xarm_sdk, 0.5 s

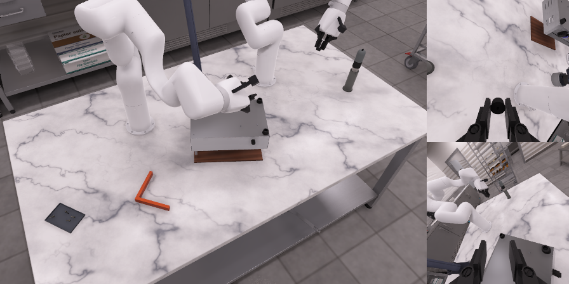R 422 -39 339, -30 87 -38, 85 5 -53, 36. L 176 546 208, 21 -52 -83, -36 -83 43, 22. Camera 1109 -553 1049, -58 33 -75, 49 87 0
right.set_servo_cartesian([422.4, -38.5, 339.2, -125.8, -49.0, 47.3])
right.set_gripper_position(345)
left.set_servo_cartesian([176.3, 546.1, 208.1, 152.4, -21.2, -13.1])
left.set_gripper_position(214)

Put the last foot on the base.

right.set_servo_cartesian([425.6, 77.5, 339.2, -101.1, -46.6, 30.7])
left.set_servo_cartesian([213.1, 451.3, 262.9, 139.6, -28.4, -7.4])
left.set_gripper_position(4)
